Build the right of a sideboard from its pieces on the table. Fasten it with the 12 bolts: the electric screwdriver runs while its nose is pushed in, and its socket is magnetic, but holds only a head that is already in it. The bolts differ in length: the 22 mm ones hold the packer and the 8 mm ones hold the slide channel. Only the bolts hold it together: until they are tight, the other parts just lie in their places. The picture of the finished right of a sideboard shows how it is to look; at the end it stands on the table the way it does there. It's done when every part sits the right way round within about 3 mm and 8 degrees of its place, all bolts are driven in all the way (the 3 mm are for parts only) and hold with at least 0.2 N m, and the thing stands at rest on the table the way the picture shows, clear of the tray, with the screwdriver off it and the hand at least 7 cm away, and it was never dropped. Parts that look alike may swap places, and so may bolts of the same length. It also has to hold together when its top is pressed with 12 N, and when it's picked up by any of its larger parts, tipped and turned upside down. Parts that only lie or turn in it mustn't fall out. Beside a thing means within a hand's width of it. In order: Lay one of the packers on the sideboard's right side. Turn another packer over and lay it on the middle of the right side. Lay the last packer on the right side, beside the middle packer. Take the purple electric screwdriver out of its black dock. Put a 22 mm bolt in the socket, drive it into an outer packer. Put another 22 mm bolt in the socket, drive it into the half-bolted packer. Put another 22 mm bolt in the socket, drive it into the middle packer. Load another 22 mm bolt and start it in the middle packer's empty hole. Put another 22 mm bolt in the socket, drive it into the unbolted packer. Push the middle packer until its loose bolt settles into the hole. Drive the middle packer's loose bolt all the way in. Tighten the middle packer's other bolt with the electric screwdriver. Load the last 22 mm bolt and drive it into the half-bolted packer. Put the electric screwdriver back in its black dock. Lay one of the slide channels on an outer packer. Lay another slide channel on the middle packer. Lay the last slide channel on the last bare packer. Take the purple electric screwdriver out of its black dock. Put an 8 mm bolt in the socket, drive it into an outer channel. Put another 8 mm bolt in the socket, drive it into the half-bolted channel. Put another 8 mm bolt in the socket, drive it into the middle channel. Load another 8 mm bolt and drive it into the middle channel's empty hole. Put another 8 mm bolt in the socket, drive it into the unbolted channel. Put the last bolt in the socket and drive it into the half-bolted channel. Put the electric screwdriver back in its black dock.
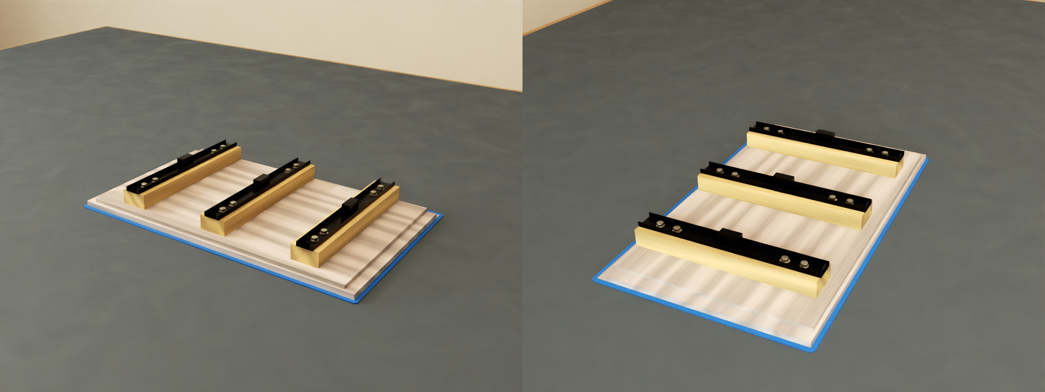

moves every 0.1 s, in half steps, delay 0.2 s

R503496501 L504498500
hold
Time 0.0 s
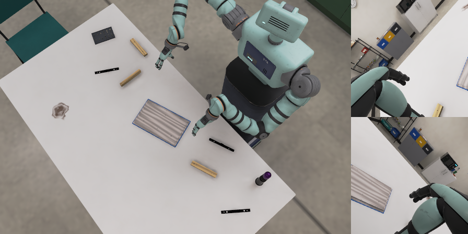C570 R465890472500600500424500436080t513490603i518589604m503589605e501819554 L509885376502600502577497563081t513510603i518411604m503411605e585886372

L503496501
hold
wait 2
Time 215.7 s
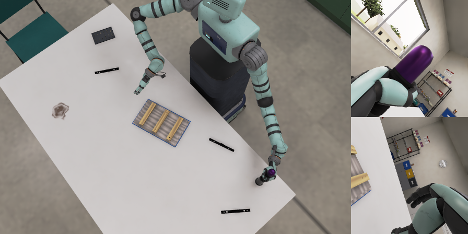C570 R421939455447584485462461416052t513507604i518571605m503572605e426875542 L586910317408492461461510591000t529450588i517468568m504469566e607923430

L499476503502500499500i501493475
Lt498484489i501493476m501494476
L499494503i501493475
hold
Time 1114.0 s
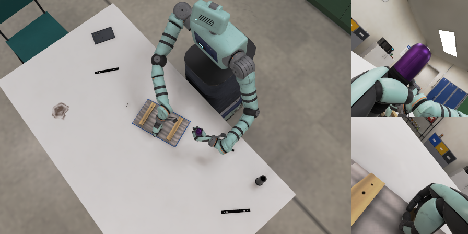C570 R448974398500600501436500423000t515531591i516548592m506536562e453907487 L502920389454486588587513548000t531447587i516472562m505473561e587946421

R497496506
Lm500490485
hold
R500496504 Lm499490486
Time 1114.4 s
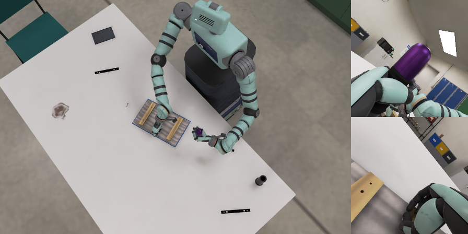C570 R447974398500600501436500423000t515531591i516548592m506536562e453907488 L502920389454486588587513548000t531447587i516472562m505473561e587946421

hold
Ri499500500
Ri499500499
hold
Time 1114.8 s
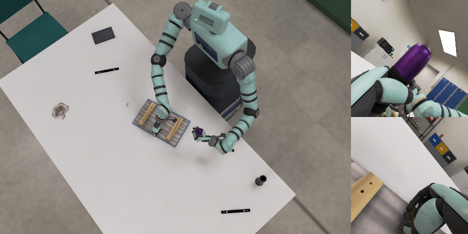C570 R448974398500600501436500423000t515531591i515548592m506536562e453907488 L502920389454486588587513548000t531447587i516472562m504473561e587946421

hold
hold
hold
hold
hold
hold
Ri500500501 Li502490481
Ri499500501
hold
hold
hold
hold
hold
hold
hold
Lm500490486
Ri500500499
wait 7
Ri499500501
Li501490480
hold
hold
hold
hold
hold
hold
Lm501490485
hold
hold
hold
Ri500500499
Lm500490486
hold
hold
hold
Lm499490486
hold
hold
Ri500501501
hold
Ri499500501
hold
hold
hold
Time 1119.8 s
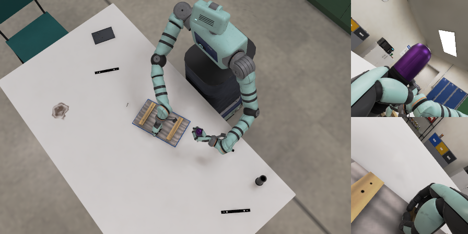C570 R448974398500600501436500423000t515531591i515548591m506536562e453907488 L502920389454486588587513548000t531447587i516472562m504473561e587946421

hold
hold
hold
Lm500490486
hold
Ri500500499
hold
hold
hold
hold
hold
Lm501490486
Li502490480
hold
hold
Ri499500501
hold
Lt498489493m499490485
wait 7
Lm500490486
Ri500500499
hold
hold
hold
Li501490481
Lt497489493
hold
hold
hold
Ri500500501
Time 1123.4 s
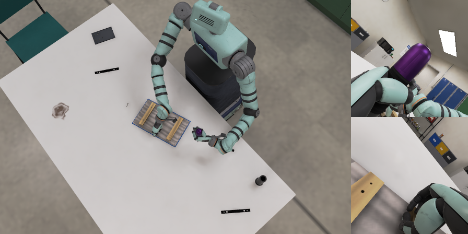C570 R448975398500600501436500423000t515531591i515548591m506536562e453907488 L502920389454486588587513548000t531447587i516472562m505473561e587946421

hold
Ri499500501
hold
hold
hold
hold
hold
hold
Ri500500499
hold
hold
Li501490480
hold
hold
hold
hold
hold
Ri499501501
hold
hold
hold
hold
hold
hold
Ri499500500 Li502490480
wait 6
Ri500499500
Lt497489493
hold
Ri500500499
hold
hold
hold
hold
R498494505
R497494506498500501500
R497496506i500500501
R497496506
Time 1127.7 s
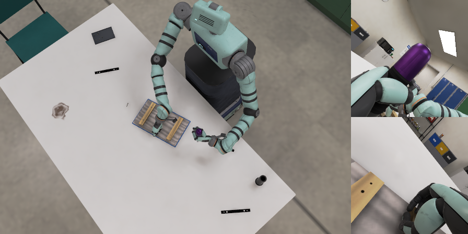C570 R448974398500600501436500423000t515531591i515548591m506536562e452907488 L502920389454486588587513548000t531447587i516472562m505473561e587946421

Ri499500501
hold
hold
hold
Ri499501500 Li501490480
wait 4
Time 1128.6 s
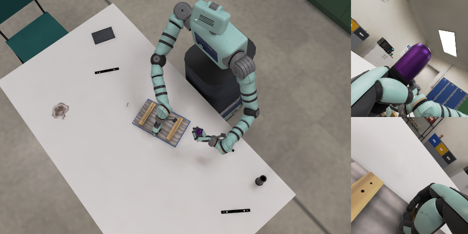C570 R448974398500600500436500423000t515531591i515548592m506536562e452908488 L502920389454486588587513548000t531447587i516472562m505473561e587946421

hold
hold
Lt498489493
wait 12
R493494508
R492494509
hold
R491496508500502500500
hold
hold
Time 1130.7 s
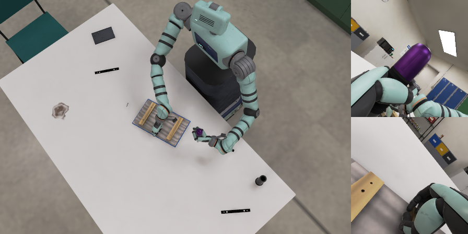C570 R448974399500600500436500423000t515531591i515548592m506536562e452908488 L502920388454486588587513548000t531447587i516472562m505473561e587946421

Ri499501501
R492494509
hold
hold
Li502490481
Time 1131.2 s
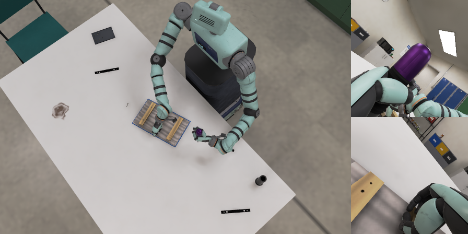C570 R448974399500600500436500423000t515531591i515548592m506536562e452908488 L502920389454486588587513548000t531447587i516472562m505473561e587946421

hold
Ri499501500
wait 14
Li501490480
hold
hold
hold
hold
hold
hold
hold
hold
hold
hold
hold
hold
R488496511
R486496512
hold
R485496511
hold
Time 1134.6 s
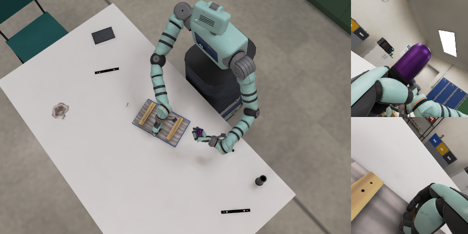C570 R447974399500600500437500423000t515531591i515548592m506536562e451908489 L502920388454486588587513548000t531447587i516472562m505473561e587946421

hold
hold
Ri499502501 Lt497489493
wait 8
Ri498502502
hold
hold
hold
hold
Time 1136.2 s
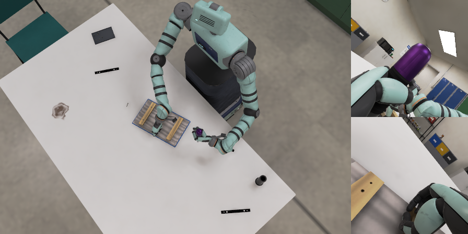C570 R447974399500600500437500423000t515531591i515548592m506536562e451908489 L502920389454486588587513548000t531447587i516472562m505473561e587946421

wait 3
R483496514498504501500
R479496516
R479496516501504502500i499503500
R483496514
hold
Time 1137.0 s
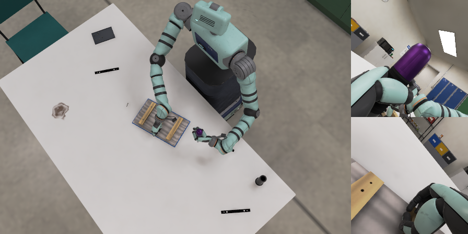C570 R447974399500600500436500423000t515531591i515548592m506536562e450908489 L502920388454486588587513548000t531447587i516472562m505473561e587946421

Ri498503501 Lt498489493i502490480
hold
Rt499500499
hold
